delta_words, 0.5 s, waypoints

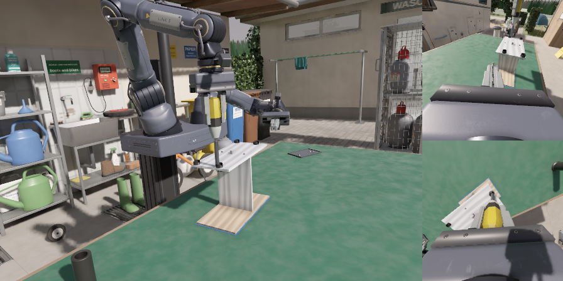R 1 109 721, -1 100 0, -89 -1 -45, 33. L 234 211 1066, -29 19 -94, -95 0 30, 2. Base. Camera 436, -2 23 97, 100 7 0

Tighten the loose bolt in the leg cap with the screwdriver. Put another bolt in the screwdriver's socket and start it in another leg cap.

R left 1 up 1 tipaway 0 close 33 L up 2 near 1 tipaway 0 close 2 B500500500
